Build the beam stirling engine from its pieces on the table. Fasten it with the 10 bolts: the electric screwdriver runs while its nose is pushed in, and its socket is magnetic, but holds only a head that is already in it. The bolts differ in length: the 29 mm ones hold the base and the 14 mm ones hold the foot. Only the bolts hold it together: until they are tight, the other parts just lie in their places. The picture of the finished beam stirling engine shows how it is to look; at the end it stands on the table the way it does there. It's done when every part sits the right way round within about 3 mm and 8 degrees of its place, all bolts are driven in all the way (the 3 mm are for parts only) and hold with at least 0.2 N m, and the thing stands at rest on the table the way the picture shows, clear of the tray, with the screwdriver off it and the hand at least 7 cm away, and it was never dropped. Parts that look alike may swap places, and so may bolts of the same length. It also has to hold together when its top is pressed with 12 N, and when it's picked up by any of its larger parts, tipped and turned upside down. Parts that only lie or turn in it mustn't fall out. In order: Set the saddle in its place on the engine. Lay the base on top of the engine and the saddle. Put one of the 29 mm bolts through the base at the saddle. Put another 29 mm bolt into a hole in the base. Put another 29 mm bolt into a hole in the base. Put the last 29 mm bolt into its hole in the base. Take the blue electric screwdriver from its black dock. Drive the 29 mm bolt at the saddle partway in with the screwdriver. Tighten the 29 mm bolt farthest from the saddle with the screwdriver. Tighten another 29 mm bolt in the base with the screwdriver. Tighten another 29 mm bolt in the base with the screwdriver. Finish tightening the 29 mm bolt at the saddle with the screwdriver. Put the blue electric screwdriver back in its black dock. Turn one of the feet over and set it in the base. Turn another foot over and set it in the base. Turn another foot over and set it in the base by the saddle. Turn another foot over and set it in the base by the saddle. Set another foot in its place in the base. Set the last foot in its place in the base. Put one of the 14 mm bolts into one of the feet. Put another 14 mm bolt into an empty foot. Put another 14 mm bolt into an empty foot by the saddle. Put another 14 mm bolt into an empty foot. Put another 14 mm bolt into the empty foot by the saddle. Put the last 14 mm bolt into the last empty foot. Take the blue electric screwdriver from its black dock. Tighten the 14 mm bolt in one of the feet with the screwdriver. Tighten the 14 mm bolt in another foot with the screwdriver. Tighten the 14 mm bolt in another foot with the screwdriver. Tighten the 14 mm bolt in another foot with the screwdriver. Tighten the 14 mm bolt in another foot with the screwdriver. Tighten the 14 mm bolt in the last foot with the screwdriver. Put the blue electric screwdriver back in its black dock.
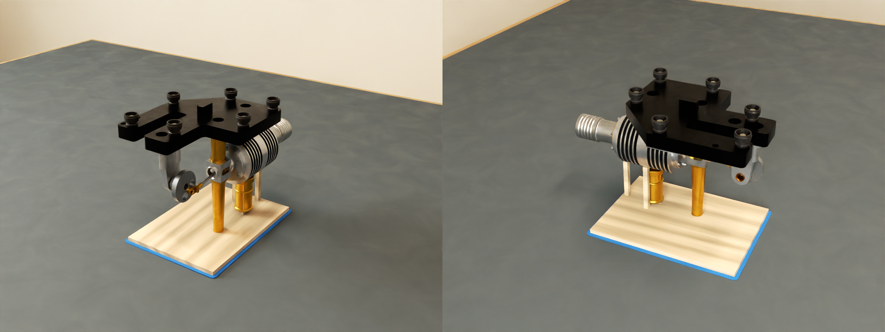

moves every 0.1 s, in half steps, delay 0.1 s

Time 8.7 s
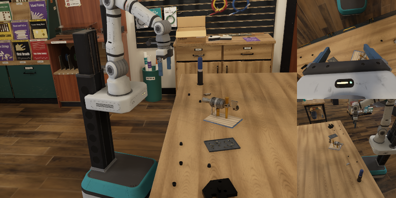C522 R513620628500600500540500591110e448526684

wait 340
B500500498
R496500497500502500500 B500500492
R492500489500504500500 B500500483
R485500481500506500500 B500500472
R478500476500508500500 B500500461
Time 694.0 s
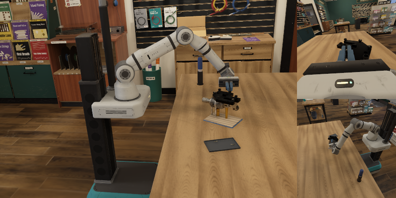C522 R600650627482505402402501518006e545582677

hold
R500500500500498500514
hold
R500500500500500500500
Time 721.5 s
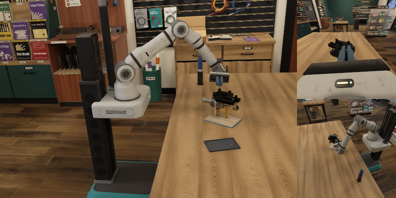C522 R588646637482507402402492518006e539573683

R498506501
R498506501
hold
hold
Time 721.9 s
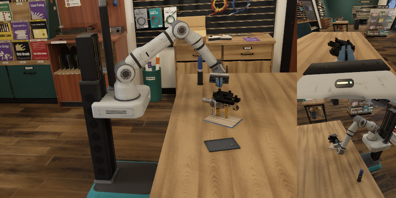C522 R588647637482507402402492518006e539574684

hold
hold
hold
hold
hold
R500500500
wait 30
R500502500
hold
R500504500
hold
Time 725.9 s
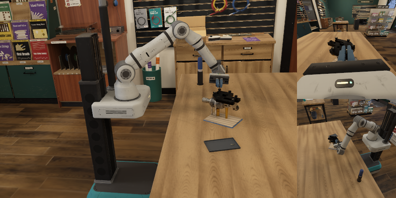C522 R588648637482506402402491518006e539574684

R499504498
hold
R500504500
R500502500
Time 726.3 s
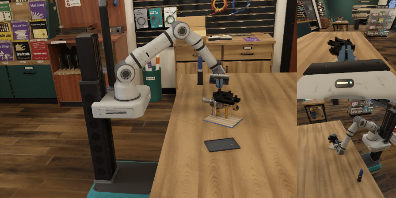C522 R588649637482507402402491518006e540575684

R500502500
hold
hold
R500500500
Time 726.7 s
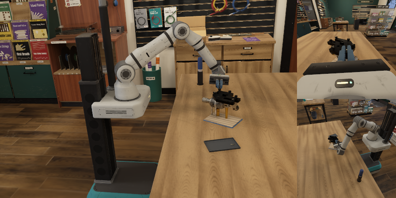C522 R588649637482507402402491518006e540575684

hold
hold
hold
R500500500500500500514
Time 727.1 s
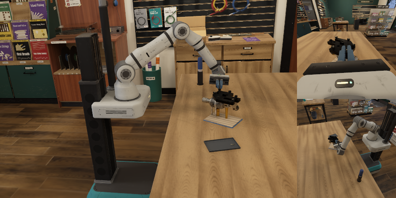C522 R588649637482507402402491518006e540575684

hold
hold
hold
hold
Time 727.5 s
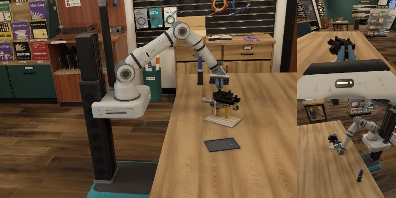C522 R588649637482507402402491518015e540575684

hold
hold
hold
hold
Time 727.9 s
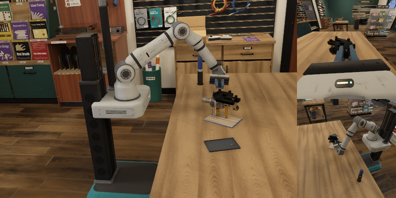C522 R588649637482507402402491518020e540575684

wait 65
R500494500
R499480498
R494470497502504499500
R487468493506512499500
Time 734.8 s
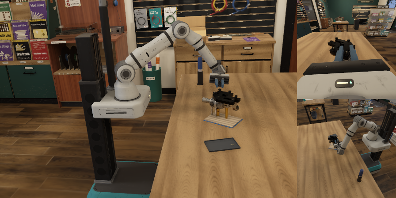C522 R588647637482507402402492518020e539574683

R476474488513526495500
R462484484522544490500
R452492482526558486491
R451494481527564483500
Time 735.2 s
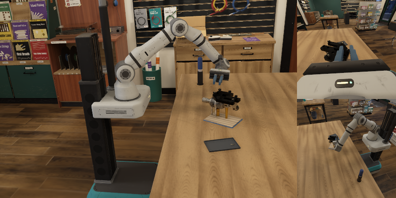C522 R582643634461519410408493539020e537570679

R450494479526564481500
R452494478523566479500
R456498478519566476500
R462500475516566475500
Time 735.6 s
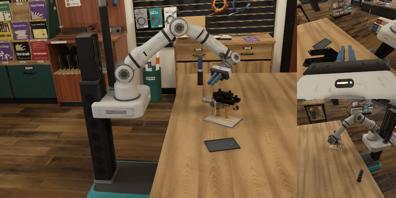C522 R572642630430540441434494575011e537567668

R465502473513566473500
R467504472508568473500
R471508470505568475500
R476508468502568474500
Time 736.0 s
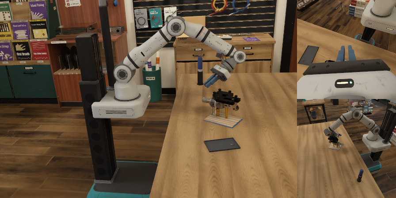C522 R565643625421558481474496597011e533564654

R481508465499570473500
R487510464496570475500
R494514463492570477500
R502518461491570480500
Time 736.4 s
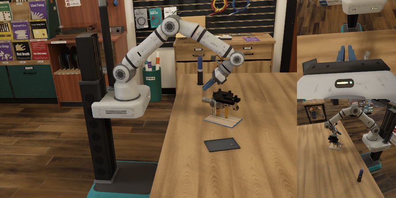C522 R562645618432572518523498597011e526561640

R508516460490570481500
R513518457486570482500
R519520456485572485500
R526524455484572488500
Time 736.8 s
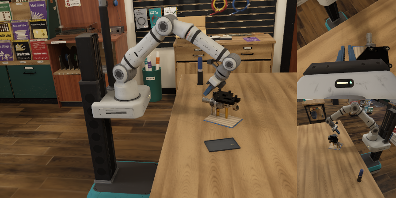C522 R564649610458582539567499574011e519559630

R527526452484572491500
R528524451483572493500
R526522447484574495500
R527522445483574498500
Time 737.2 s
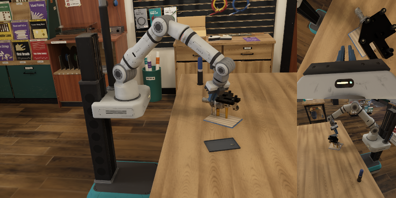C522 R570654600485588545595501531011e514558623

R527524445485574501500
R525524444486574503500
R523526445488574502500
R519526447488576504500
